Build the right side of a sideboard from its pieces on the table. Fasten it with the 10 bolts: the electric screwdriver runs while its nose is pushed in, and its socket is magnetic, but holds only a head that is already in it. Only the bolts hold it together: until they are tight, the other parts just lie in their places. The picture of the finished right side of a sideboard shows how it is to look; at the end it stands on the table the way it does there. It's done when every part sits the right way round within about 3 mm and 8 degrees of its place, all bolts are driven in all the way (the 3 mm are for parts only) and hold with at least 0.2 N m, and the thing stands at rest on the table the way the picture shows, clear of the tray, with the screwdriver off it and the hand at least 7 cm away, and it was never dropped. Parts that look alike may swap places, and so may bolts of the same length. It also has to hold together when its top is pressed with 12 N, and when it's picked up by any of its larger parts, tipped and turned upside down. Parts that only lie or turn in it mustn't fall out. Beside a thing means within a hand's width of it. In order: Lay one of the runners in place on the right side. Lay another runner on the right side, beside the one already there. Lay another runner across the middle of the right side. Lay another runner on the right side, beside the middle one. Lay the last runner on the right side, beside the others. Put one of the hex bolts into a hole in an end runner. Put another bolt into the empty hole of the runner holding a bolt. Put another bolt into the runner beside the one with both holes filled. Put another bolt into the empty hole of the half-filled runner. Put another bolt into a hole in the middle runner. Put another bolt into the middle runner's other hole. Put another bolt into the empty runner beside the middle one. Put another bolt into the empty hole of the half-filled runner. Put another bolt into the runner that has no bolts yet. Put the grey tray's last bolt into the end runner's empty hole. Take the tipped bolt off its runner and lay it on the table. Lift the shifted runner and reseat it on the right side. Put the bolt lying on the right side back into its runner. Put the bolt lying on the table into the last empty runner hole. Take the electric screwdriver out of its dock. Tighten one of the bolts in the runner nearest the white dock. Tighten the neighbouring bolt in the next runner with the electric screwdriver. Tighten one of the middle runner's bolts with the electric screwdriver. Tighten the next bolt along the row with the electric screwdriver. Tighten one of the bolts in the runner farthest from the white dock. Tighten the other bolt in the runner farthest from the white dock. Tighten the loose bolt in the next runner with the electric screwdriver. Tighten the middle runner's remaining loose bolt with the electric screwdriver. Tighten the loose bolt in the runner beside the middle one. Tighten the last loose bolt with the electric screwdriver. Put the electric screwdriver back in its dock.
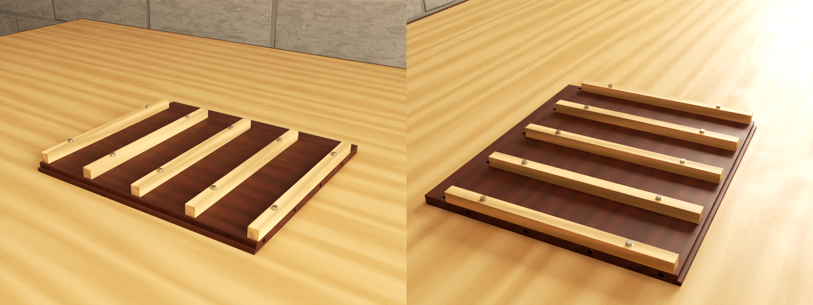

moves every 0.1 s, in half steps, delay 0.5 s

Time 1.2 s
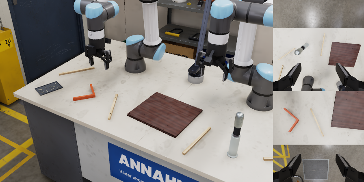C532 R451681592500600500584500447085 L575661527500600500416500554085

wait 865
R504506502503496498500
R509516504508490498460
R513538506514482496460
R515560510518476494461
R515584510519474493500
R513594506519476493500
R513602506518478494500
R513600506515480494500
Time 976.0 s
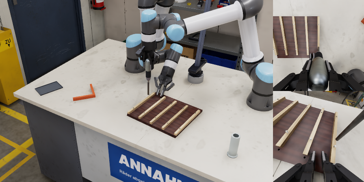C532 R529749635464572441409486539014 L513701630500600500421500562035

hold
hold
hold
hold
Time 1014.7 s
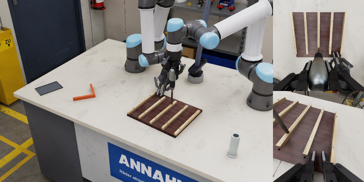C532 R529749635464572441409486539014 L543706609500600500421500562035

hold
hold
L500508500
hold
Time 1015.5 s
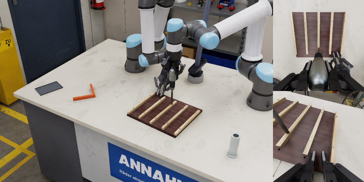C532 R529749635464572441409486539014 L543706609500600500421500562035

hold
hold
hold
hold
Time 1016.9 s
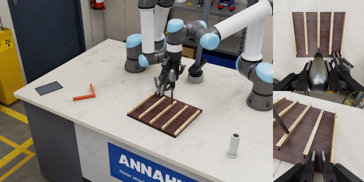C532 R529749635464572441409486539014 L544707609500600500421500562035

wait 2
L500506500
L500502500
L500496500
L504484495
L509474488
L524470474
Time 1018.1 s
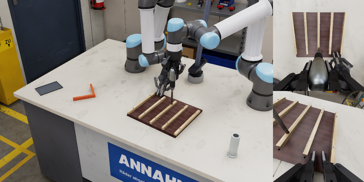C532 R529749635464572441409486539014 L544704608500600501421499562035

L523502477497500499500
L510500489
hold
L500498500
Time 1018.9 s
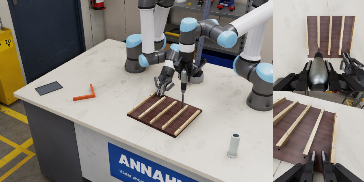C532 R529749635464572441409487539014 L557701596499600499421500562035

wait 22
L502500503
L506502506
L508502509
L508504509
L504506507
L502508503
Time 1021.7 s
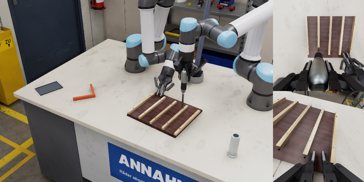C532 R529749635464572441409487539014 L557701596499600498421500562035

L500510500
L500510500
L500510500
L500512500
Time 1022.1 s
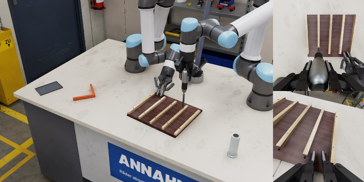C532 R529749635464572441409487539014 L558703597499600498421500562035

L500512500
L500512500
hold
hold
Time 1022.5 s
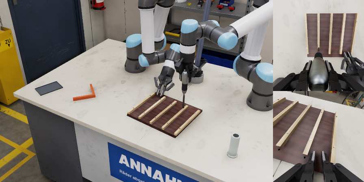C532 R529749635464572441409486539014 L558704598499600499421500562035

hold
hold
hold
hold
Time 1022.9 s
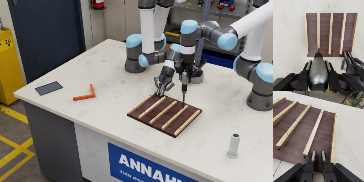C532 R529749635464572441409486539014 L558705598499600499421500562035

hold
hold
hold
hold
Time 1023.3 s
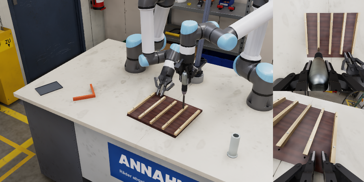C532 R529749635464572441409486539014 L558705598499600499421500562035

hold
hold
hold
hold
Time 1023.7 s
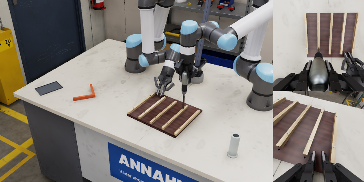C532 R529749635464572441409486539014 L558705598499600499421500562035

L500508500
hold
hold
hold
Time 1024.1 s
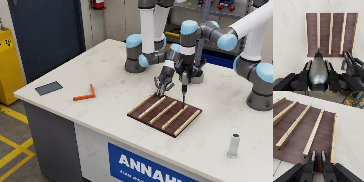C532 R529749635464572441409486539014 L558706598499600499421500562035

hold
hold
hold
hold
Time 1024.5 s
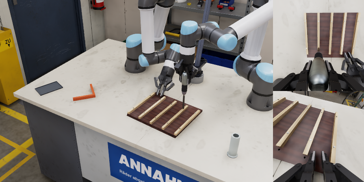C532 R529749635464572441409486539014 L558706598499600499421500562035

L500508500
hold
L502508499
hold
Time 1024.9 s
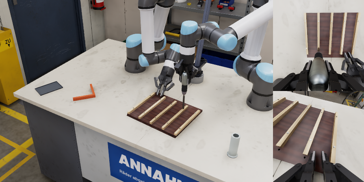C532 R529749635464572441409486539014 L558706598499600499421500562035

hold
hold
L500508500
hold
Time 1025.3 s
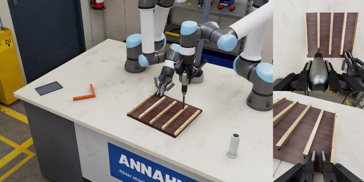C532 R529749635464572441409486539014 L558706598499600499421500562035

hold
hold
L500508500
hold
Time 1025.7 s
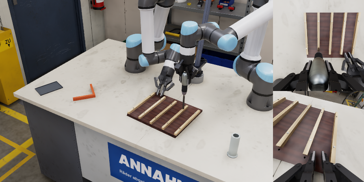C532 R529749635464572441409486539014 L558706598499600499421500562035

hold
hold
hold
L502508499
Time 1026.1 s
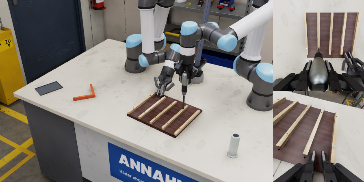C532 R529749635464572441409486539014 L558706598499600499421500562035

hold
hold
L500508500
hold
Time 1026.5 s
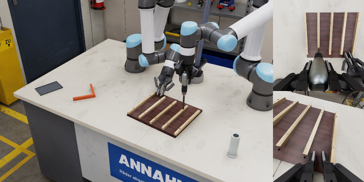C532 R529749635464572441409486539014 L558707598499600499421500562035

hold
hold
hold
hold
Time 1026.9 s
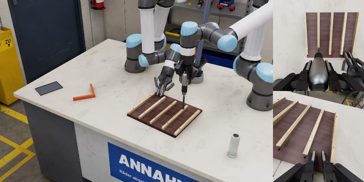C532 R529749635464572441409486539014 L558707598499600499421500562035

hold
hold
hold
hold
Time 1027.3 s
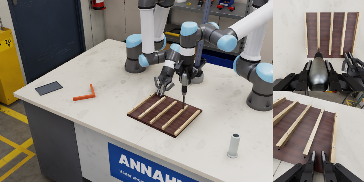C532 R529749635464572441409486539014 L558707598499600499421500562035

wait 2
L500504500
L500498500
L505488497
L509478492
L522472478
L532474464
L541484455
L543496451
L537502460
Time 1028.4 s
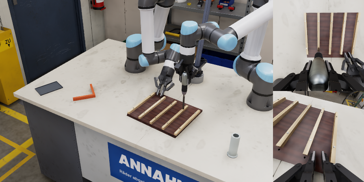C532 R529749635464572441409486539014 L559705597498600499421499562035

L528504472
L515502486
hold
L500498500
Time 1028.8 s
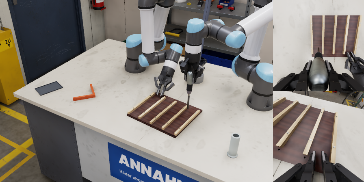C532 R529749635464572441409487539014 L566701589498600499422499562035

hold
hold
hold
hold
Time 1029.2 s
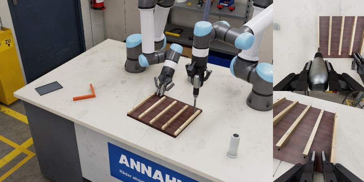C532 R529749635464572441409487539014 L571702584499600499421500562035

hold
hold
hold
hold
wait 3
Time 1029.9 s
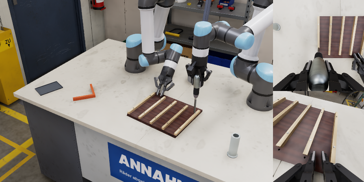C532 R529749635464572441409486539014 L571702584499600498421500562035

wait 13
L501498502
L505500504
L507500508
L508502509
L507504508
L503508505
L501508502
L500508500
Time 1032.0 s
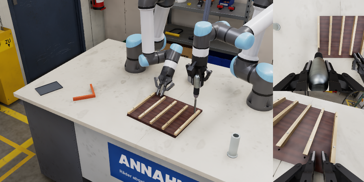C532 R529749635464572441409486539014 L572702585499600498421500562035

L500510500
L498512501
L499510498
L500510500
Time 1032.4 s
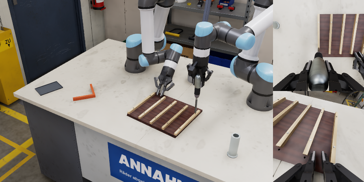C532 R529749635464572441409487539014 L573704586499600499421500562035

L500510500
hold
hold
hold
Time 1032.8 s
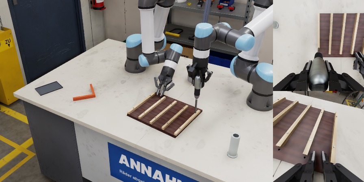C532 R529749635464572441409486539014 L573705586499600499421500562035

hold
hold
hold
hold
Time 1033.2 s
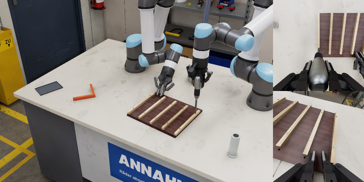C532 R529749635464572441409486539014 L573705586499600499421500562035

hold
hold
L502506499
hold
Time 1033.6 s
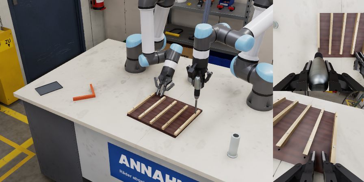C532 R529749635464572441409486539014 L573705586499600499421500562035

hold
L500506500
hold
hold
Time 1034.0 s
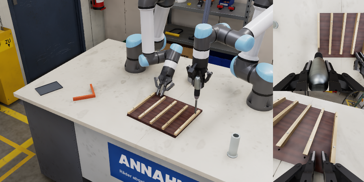C532 R529749635464572441409486539014 L573705586499600499421500562035

L500508500
hold
hold
hold
